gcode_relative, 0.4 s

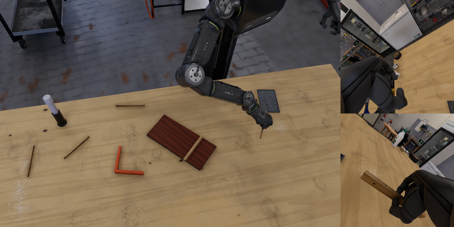R 465 -157 61, 18 10 -98, 83 52 20, 0, tips 15 31 90, 16 46 92, 6 38 54, -9 36 48, -18 35 43. L 410 37 509, 0 0 -100, -100 0 0, 11, tips 14 -23 90, 14 -56 92, 5 -36 62, -9 -34 55, -18 -33 50. Base. Camera 813 -899 1200, -47 29 -84, 51 86 1

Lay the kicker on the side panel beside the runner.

T1 G91 G1 X-8.6 Y-91.7 Z1.3 A0.2 B0.6 C-3.3 S0.0
T1 M100 (little) -0.4 0.0 1.0
T2 G91 G1 X0.0 Y-0.4 Z0.0 A0.0 B0.0 C0.0 S11.0
